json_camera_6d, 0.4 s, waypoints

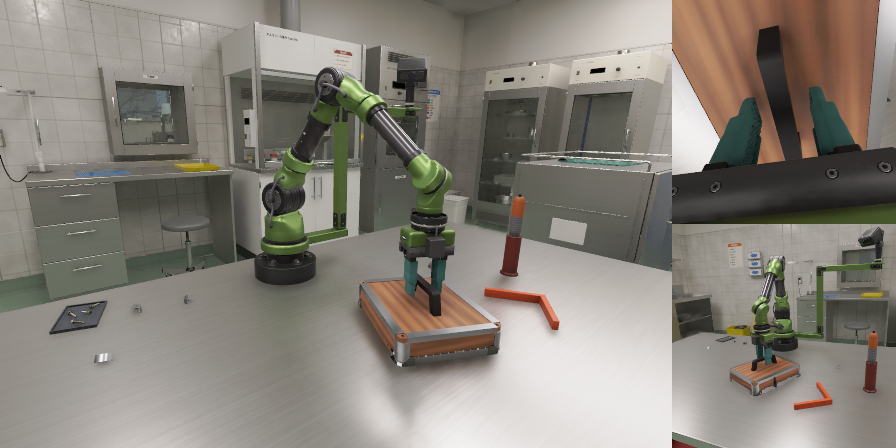R 176 128 729, -1 97 25, 98 -4 21, 46. Camera 386, 1 -97 -25
{"arm": {"position": [0.176, 0.128, 0.729], "rotation": [-0.210, -0.244, 0.947, 0.978, -0.041, 0.207], "gripper": 0.046}}

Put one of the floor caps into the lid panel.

{"arm": {"position": [0.169, 0.095, 0.718], "rotation": [-0.216, -0.243, 0.946, 0.976, -0.043, 0.212], "gripper": 0.038}}
